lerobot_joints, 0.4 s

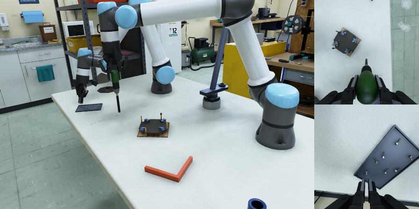R joints -25 17 124 154 82 -33, 602 -489 813, 26 3 -97, -15 99 -1, 6. L joints 35 26 69 95 90 120, 534 -80 1033, 0 0 -100, 100 -9 0, 36. Camera 917 860 1295, -50 -78 -38, -83 55 -5
{"right_j1.pos": -25.0, "right_j2.pos": 17.3, "right_j3.pos": 123.9, "right_j4.pos": 153.8, "right_j5.pos": 81.8, "right_j6.pos": -33.1, "right_grip.pos": 8, "left_j1.pos": 35.4, "left_j2.pos": 25.7, "left_j3.pos": 69.1, "left_j4.pos": 95.0, "left_j5.pos": 90.1, "left_j6.pos": 120.2, "left_grip.pos": 42}

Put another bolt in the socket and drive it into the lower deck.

{"right_j1.pos": -25.0, "right_j2.pos": 17.6, "right_j3.pos": 124.0, "right_j4.pos": 154.2, "right_j5.pos": 81.8, "right_j6.pos": -33.1, "right_grip.pos": 10, "left_j1.pos": 35.4, "left_j2.pos": 25.7, "left_j3.pos": 69.0, "left_j4.pos": 94.9, "left_j5.pos": 90.1, "left_j6.pos": 120.3, "left_grip.pos": 31}
